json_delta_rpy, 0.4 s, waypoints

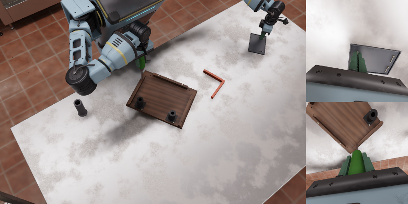R 335 -111 958, 1 0 -100, 0 -100 0, 33. L 481 668 776, 0 0 -100, 55 -83 0, 2. Base. Camera 986 -524 1961, -39 29 -88, 59 81 1

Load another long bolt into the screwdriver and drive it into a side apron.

{"right": {"position": {"x": 0.9, "y": -0.2, "z": -6.9}, "rotation": {"roll": -0.3, "pitch": 0.1, "yaw": -0.2}, "grip": 0.00}, "left": {"position": {"x": 0.5, "y": -0.3, "z": 0.1}, "rotation": {"roll": -0.1, "pitch": 0.0, "yaw": -0.1}, "grip": 0.00}, "base": {"forward": 0.3, "left": -0.3, "turn_left": 0.0}}
